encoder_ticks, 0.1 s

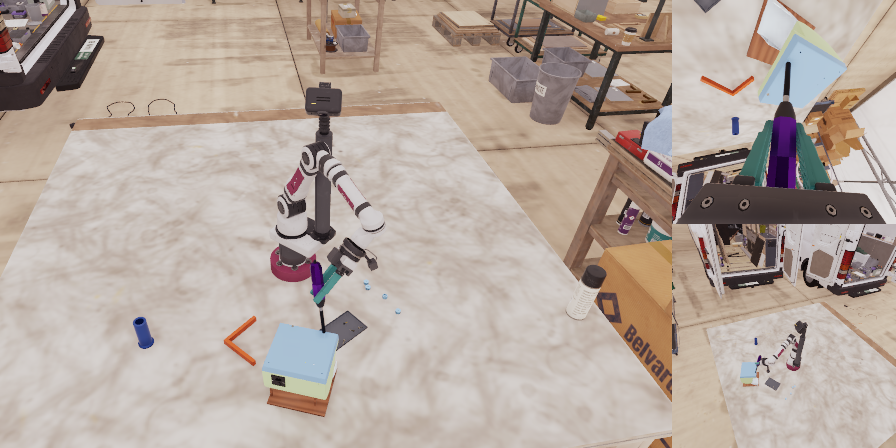R joints -70 23 87 -73 93 102, 302 329 314, 64 -27 -72, 62 73 29, 30. Camera 1042 869 1292, -65 -43 -63, -57 82 3
1254,2311,3033,1214,3101,3214,30

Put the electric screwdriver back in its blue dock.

1252,2271,3099,1222,3048,3291,0
